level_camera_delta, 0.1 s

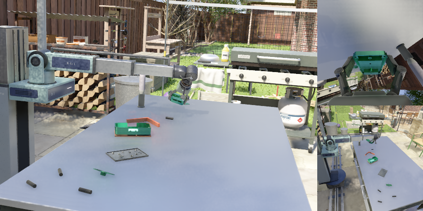R 135 476 2214, -28 81 52, -96 -27 -10, 83. Base. Camera 555, 1 23 97, 100 -5 0

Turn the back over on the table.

R496493508501520514490
